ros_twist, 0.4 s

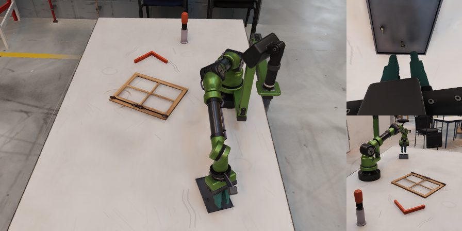R 77 608 41, -11 19 -97, -86 -52 -1, 22. Camera 219 1229 1043, 3 -72 -69, -100 -4 -1

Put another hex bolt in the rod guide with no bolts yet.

twist: {linear: {x: 0.000, y: 0.000, z: -0.031}, angular: {x: 0.00, y: 0.02, z: -0.02}}
gripper: {position: 0.011}
